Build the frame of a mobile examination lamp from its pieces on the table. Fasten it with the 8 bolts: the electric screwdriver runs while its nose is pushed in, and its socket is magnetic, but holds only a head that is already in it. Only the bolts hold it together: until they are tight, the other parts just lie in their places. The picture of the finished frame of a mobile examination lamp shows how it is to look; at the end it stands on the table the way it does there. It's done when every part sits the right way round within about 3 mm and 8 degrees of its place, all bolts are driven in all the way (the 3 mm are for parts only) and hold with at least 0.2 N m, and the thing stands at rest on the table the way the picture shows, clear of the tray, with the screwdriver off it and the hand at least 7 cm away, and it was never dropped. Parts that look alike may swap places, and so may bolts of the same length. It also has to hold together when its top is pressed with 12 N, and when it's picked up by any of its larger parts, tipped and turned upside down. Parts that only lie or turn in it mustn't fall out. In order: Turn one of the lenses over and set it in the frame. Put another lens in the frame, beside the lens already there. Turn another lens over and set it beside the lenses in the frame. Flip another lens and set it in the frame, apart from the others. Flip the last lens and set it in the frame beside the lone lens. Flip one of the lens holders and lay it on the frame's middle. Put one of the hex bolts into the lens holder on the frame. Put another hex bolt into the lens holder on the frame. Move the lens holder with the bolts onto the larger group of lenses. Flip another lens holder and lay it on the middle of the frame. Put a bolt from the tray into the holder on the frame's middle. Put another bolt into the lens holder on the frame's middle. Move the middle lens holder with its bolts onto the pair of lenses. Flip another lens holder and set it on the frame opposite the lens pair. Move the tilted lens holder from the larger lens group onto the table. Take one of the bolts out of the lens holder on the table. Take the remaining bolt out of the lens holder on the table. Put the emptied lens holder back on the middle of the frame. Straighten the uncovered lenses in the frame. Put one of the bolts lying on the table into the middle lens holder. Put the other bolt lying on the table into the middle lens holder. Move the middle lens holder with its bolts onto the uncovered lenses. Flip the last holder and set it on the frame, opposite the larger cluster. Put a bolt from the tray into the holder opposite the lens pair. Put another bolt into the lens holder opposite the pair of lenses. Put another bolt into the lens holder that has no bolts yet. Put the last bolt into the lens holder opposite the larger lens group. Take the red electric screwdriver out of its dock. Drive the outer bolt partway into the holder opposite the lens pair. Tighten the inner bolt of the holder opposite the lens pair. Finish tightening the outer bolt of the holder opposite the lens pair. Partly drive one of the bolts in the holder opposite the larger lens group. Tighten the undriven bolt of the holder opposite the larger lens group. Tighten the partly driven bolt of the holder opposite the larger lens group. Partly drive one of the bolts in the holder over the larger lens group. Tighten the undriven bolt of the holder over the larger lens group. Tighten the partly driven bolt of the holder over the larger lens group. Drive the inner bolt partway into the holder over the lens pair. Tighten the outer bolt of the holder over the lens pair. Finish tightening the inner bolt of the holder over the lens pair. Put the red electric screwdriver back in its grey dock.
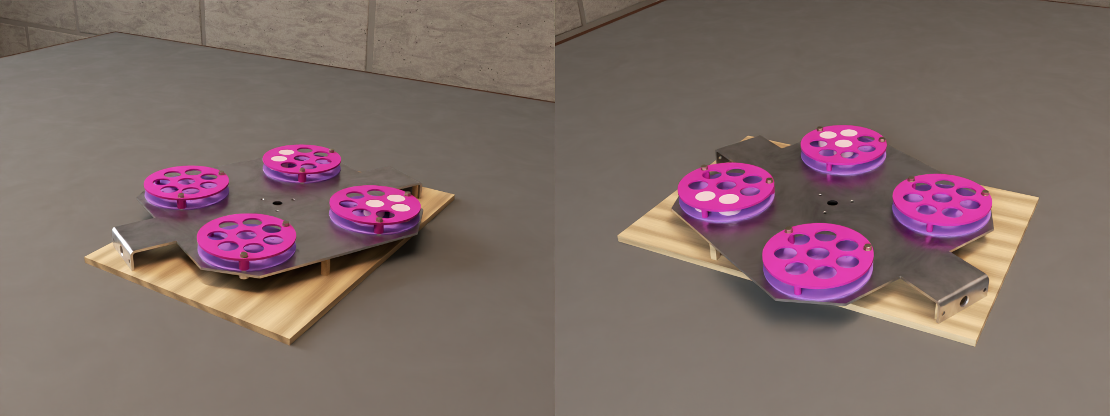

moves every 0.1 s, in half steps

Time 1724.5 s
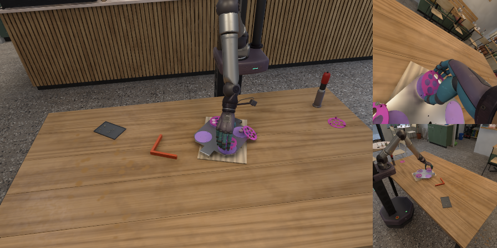C539 R540704468502600497470498405074t515503624i521591625m504592625r488588622l473584611e540579545

hold
Rt500506501
hold
Rt500506500
